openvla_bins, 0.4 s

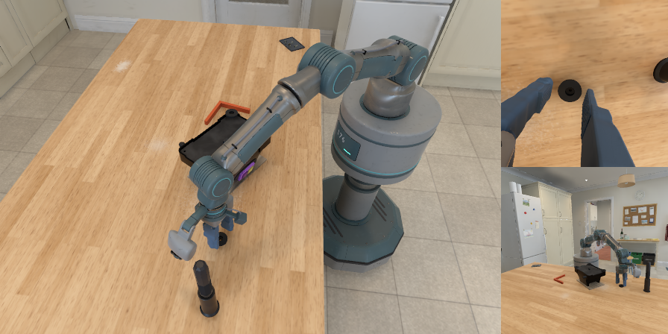R -97 202 931, -5 72 69, -52 57 -63, 52. Base. Camera 858, 0 -67 -74

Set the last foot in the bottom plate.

128 132 132 128 128 128 149 128 128 128
